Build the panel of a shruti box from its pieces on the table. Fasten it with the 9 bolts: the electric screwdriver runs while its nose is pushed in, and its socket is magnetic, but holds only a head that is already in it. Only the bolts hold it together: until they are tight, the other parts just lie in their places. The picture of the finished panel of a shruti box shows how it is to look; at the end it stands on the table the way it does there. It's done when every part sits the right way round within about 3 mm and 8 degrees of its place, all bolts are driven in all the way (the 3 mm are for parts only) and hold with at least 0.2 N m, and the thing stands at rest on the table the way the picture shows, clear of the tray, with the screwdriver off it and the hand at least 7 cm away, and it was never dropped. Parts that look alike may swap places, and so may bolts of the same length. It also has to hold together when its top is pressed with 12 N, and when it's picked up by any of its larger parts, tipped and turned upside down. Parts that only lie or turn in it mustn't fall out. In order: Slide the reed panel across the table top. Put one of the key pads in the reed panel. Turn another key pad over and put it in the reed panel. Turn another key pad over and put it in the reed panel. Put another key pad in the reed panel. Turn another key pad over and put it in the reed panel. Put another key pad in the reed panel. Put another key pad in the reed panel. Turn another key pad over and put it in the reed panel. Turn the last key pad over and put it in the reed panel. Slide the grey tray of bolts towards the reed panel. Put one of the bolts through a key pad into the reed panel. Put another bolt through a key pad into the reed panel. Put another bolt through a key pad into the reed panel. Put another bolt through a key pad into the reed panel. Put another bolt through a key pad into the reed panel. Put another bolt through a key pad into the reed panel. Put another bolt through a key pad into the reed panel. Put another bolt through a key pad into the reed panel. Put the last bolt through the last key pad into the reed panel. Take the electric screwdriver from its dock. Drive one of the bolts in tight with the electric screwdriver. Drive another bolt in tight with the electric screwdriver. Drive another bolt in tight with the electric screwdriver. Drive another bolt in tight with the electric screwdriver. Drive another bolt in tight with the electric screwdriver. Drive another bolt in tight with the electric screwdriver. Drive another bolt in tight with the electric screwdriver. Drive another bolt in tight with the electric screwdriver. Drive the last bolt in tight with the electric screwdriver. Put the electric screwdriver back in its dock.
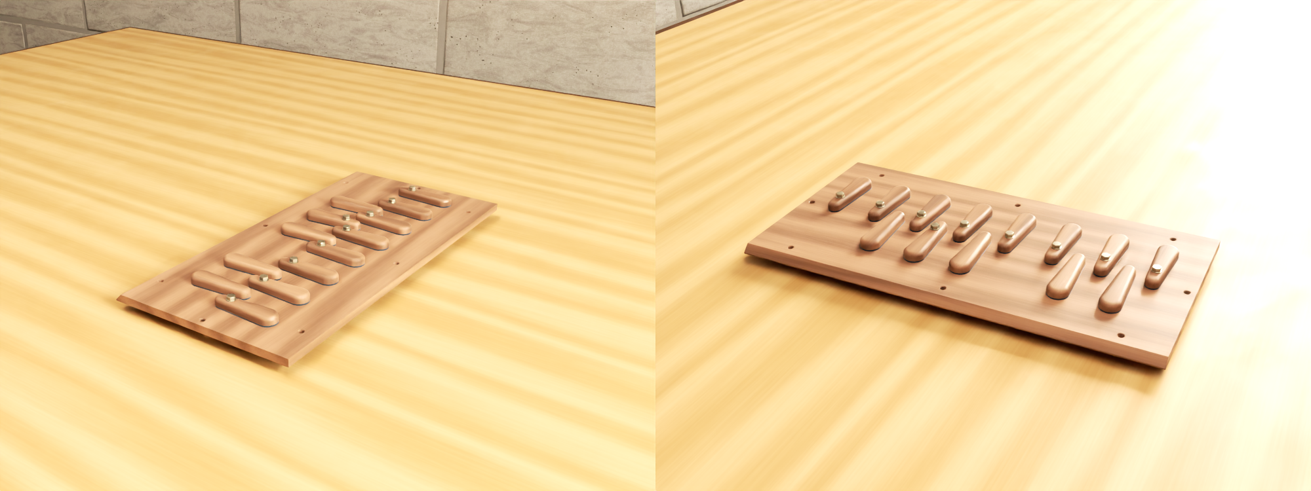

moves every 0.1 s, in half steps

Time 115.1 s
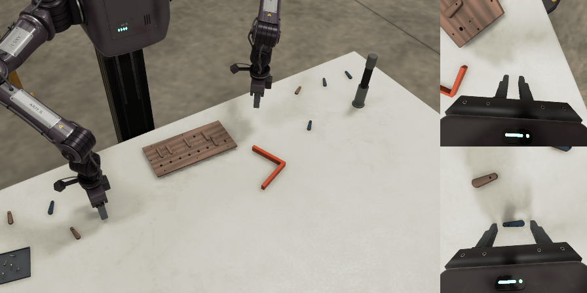C547 R408783446500600500454500589072e350678477 L534766548499600500516500599021e546674617

R498514501
R501506502
hold
R498500501
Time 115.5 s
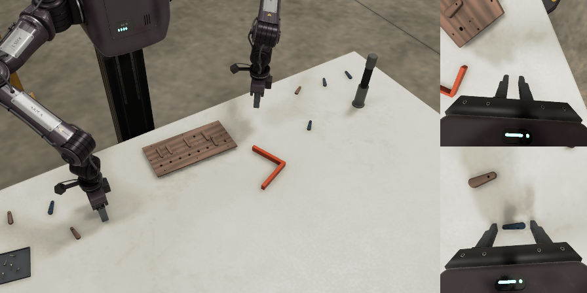C547 R408786446500600500454500589072e350679477 L534766548499600500516500599021e546674617

R498500501500500500460
R499498503500500500460
R499498503500500500460
hold
hold
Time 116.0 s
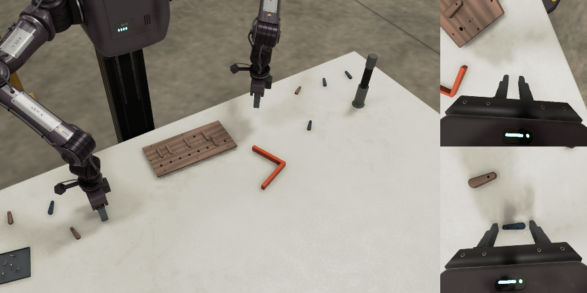C547 R408786446500600500454500589068e350679477 L534766548499600500516500599021e546674617

R498498501500500500460
R498498501498500501490
R501500502498500501490
R499500503500500500490
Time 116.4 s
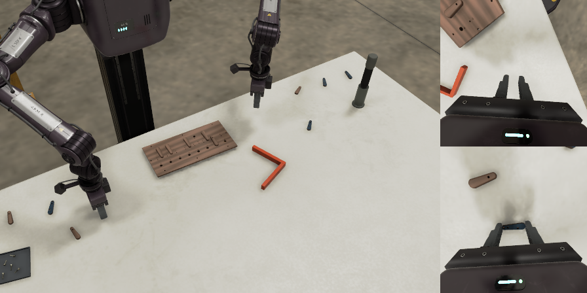C547 R408786446500600500454500589050e351679476 L534766548499600500516500599021e546674617

hold
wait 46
R500496500
R500482500
R504464503501502497500
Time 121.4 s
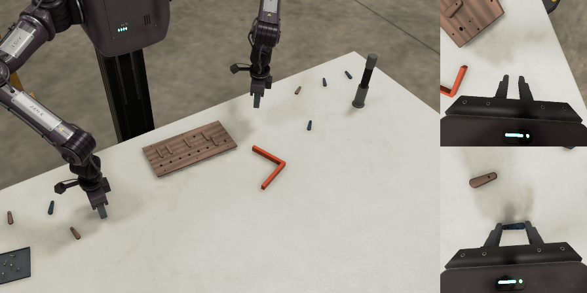C547 R408785446500600500454500589050e350679477 L534766548499600500516500599021e546674617

R511442513504508494500e486476502
R526432527511518486500 L496498500497498504511e501496497
R551442551524536471500 L482494491493494512500
R573460569537552458500 L464492475486488522500
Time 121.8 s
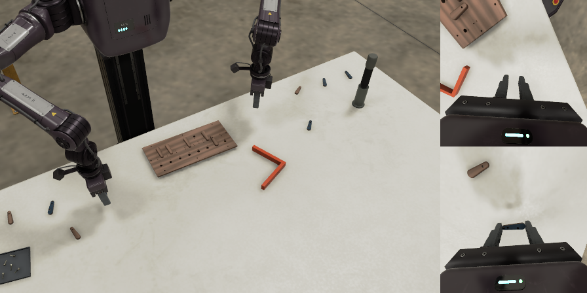C547 R415771452513599508468497595050e344674479 L533765547495600497514503599028e546673618

R580470579547556455500 L435488458479478544500
R583468580552554457500 L413478440472470562500
R584468582559552461500 L403472432471468574500
R586466581565548464500 L399468429473470582500
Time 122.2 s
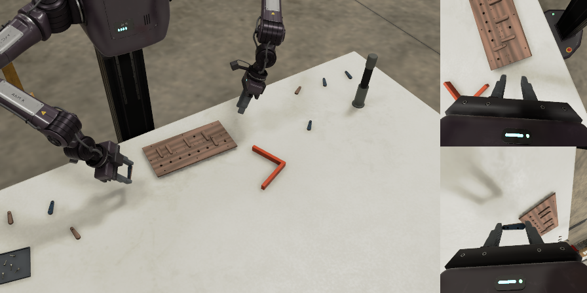C547 R431765467546584528500469595050e336680483 L518762537463590479492520598032e544675623

R585462579570544466500 L401464428476472585500
R582462578574540469500 L403462429480474587500
R579462577576532470500 L403460432483480588500e504544462
R578462578577526472500e514560506 L407460436486486587500
